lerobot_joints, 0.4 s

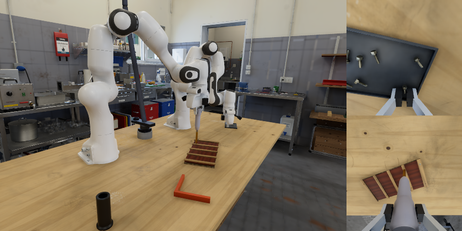R joints 29 4 26 132 -3 44 57, 358 64 219, 0 0 -100, 0 100 0, 35. L joints -73 23 21 154 -60 9 -140, 341 592 15, 0 0 -100, 57 -82 0, 7. Camera 904 -931 464, -57 79 -23, 81 59 2
{"right_j1.pos": 28.8, "right_j2.pos": 4.3, "right_j3.pos": 26.2, "right_j4.pos": 131.9, "right_j5.pos": -2.8, "right_j6.pos": 44.2, "right_j7.pos": 56.9, "right_grip.pos": 43, "left_j1.pos": -73.4, "left_j2.pos": 23.1, "left_j3.pos": 20.8, "left_j4.pos": 153.6, "left_j5.pos": -59.5, "left_j6.pos": 9.1, "left_j7.pos": -140.1, "left_grip.pos": 8}

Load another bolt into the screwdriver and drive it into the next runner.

{"right_j1.pos": 28.8, "right_j2.pos": 4.3, "right_j3.pos": 26.2, "right_j4.pos": 132.0, "right_j5.pos": -2.9, "right_j6.pos": 44.1, "right_j7.pos": 57.1, "right_grip.pos": 31, "left_j1.pos": -73.5, "left_j2.pos": 23.0, "left_j3.pos": 20.8, "left_j4.pos": 153.6, "left_j5.pos": -59.5, "left_j6.pos": 9.2, "left_j7.pos": -140.2, "left_grip.pos": 0}
